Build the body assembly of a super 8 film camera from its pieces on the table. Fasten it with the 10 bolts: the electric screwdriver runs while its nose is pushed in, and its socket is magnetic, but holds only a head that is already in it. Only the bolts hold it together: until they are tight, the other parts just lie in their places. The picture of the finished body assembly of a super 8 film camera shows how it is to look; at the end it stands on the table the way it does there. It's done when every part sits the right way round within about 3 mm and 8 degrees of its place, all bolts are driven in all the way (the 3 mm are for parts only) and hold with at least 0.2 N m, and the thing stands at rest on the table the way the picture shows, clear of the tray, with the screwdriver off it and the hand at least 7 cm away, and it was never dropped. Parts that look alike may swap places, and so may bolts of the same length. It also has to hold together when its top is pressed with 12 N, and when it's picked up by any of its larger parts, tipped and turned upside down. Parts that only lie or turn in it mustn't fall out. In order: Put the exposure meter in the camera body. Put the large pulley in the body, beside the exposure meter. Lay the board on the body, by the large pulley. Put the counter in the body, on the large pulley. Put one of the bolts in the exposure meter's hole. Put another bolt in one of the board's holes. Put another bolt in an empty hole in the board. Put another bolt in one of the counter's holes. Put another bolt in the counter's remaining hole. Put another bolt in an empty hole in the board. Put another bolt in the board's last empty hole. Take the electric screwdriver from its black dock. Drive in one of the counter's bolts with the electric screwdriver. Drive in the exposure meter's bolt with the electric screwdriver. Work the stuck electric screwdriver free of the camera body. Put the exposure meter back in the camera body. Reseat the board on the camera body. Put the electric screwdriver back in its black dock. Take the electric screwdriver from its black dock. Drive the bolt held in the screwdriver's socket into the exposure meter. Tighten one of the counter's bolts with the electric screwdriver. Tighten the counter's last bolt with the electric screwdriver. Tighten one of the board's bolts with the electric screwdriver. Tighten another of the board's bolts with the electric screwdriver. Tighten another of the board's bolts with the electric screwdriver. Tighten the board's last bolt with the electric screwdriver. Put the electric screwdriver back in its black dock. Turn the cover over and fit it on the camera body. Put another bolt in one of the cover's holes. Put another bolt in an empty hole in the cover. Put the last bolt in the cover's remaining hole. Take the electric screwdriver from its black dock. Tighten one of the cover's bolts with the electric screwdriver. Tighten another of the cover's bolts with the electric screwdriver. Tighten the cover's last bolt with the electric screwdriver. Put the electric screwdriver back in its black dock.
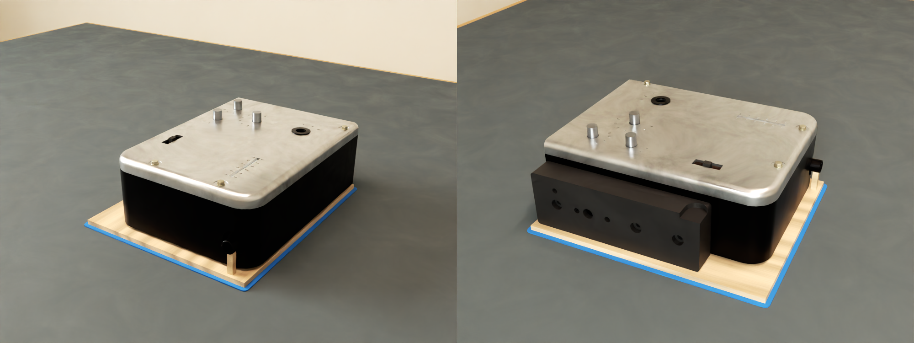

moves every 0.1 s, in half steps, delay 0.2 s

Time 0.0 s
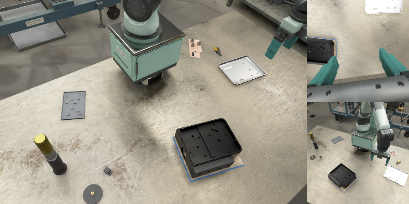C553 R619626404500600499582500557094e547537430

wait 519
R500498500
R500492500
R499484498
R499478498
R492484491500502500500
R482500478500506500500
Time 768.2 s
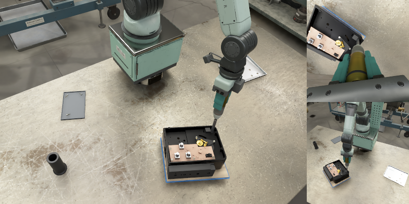C553 R569653364507599486565507576033e529534413

R496492498
hold
R495492496
hold
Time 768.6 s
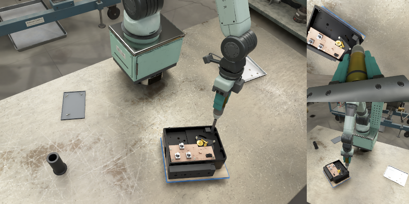C553 R569654364507599487565506576033e529534412

hold
hold
hold
hold
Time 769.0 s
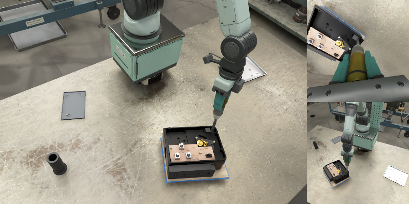C553 R569654364507599486565506576033e529534412

hold
hold
hold
hold
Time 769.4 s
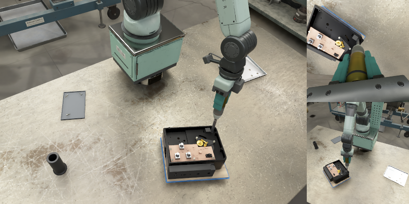C553 R569654364507599487565506576033e529534412

hold
hold
hold
hold
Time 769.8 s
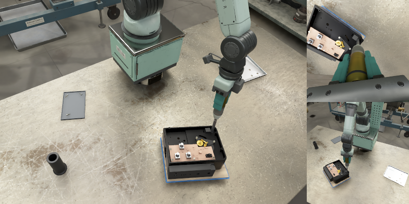C553 R569654364507599486565506576033e529534412

hold
hold
hold
hold
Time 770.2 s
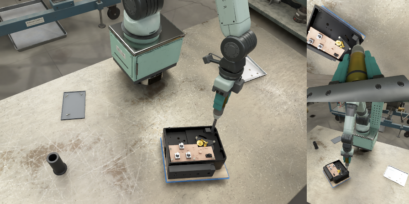C553 R569654364507599486565506576033e529534412

hold
hold
hold
hold
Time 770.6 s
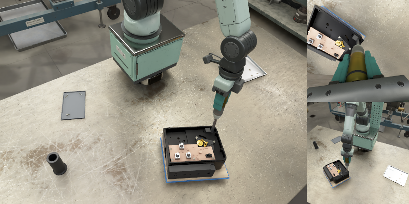C553 R569654364507599487565506576033e529534412

hold
hold
hold
hold
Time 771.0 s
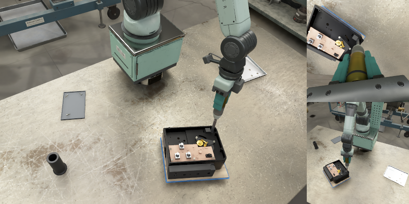C553 R569654364507599486565506576033e529534412

hold
hold
hold
hold
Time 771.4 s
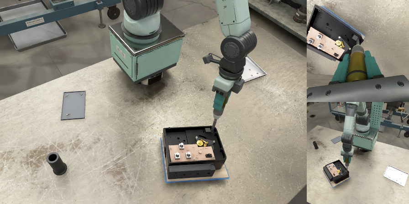C553 R569654364507599486565506576033e529534412

hold
hold
hold
hold
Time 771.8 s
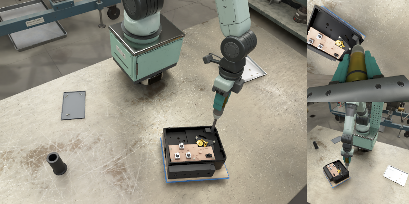C553 R569654364507599487565506576033e529534412

hold
hold
hold
hold
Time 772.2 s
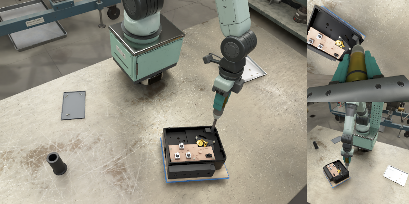C553 R569654364507599487565506576033e529534412

hold
hold
hold
hold
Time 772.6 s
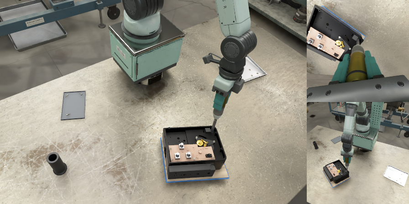C553 R569654364507599487565506576033e529534412

hold
hold
hold
hold
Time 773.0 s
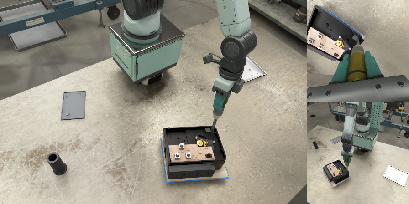C553 R569654364507599486565506576033e529534412

hold
hold
hold
hold
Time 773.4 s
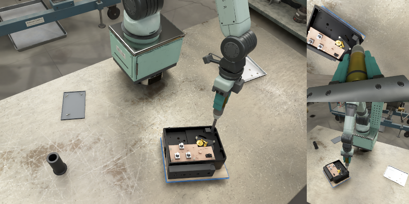C553 R569654364507599487565506576033e529534412

hold
hold
hold
hold
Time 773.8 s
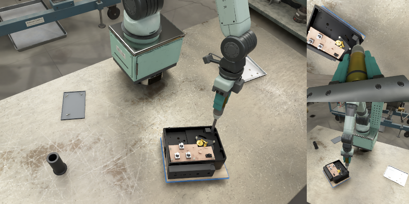C553 R569654364507599487565506576033e529534412

hold
hold
hold
hold
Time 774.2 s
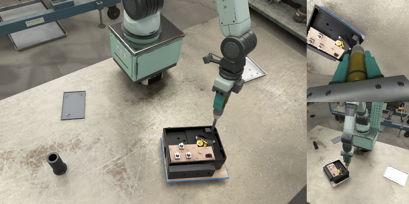C553 R569654364507599487565506576033e529534412

hold
hold
hold
hold
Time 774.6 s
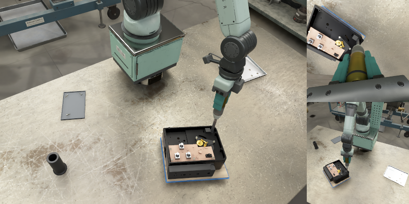C553 R569654364507599487565506576033e529534412

hold
hold
hold
hold
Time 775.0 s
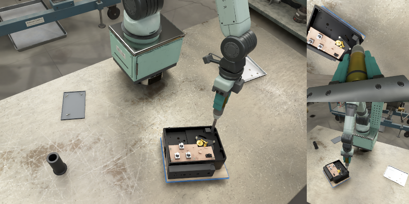C553 R569654364507599486565506576033e529534412

hold
hold
hold
hold
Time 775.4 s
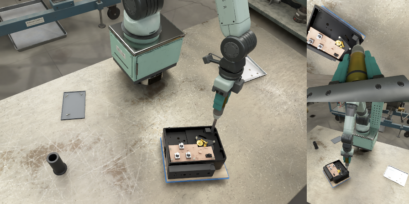C553 R569654364507599486565506576033e529534412

hold
hold
hold
hold
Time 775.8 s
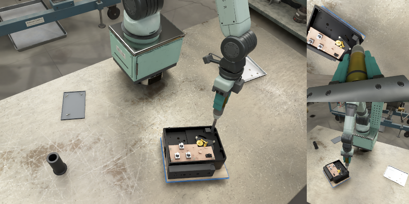C553 R569654364507599487565506576033e529534412

hold
hold
hold
hold
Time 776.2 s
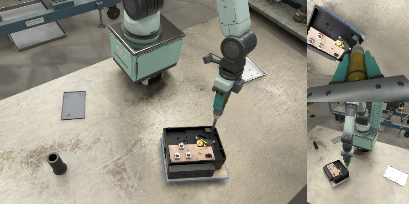C553 R569654364507599486565506576033e529534412

hold
hold
hold
hold
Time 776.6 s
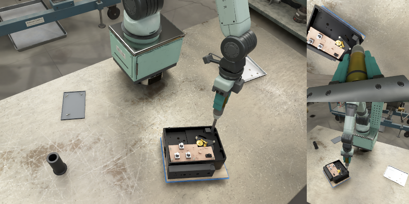C553 R569654364507599486565506576033e529534412

hold
hold
hold
hold
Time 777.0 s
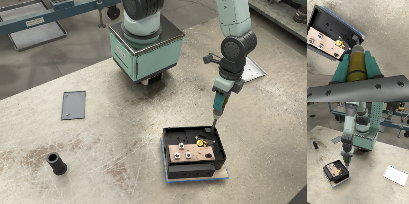C553 R569654364507599486565506576033e529534412

hold
hold
hold
hold
